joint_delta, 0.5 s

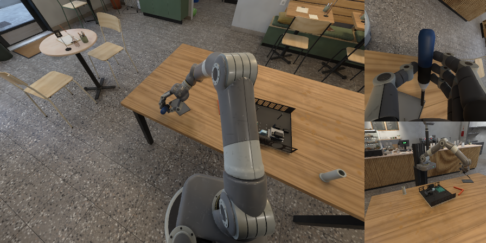R joints -18 49 4 83 21 83 -108, 541 384 112, -42 58 -69, 29 81 51, 26, tips 0 -27 175, 30 23 178, 0 22 178, -30 22 177. Torso joints 691. Base. Head 12 56. Camera 10 171 788, 55 12 -83, 21 -98 0

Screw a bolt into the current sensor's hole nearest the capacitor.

R456538496375182644335485t500523491i500488495m500487495r500488496
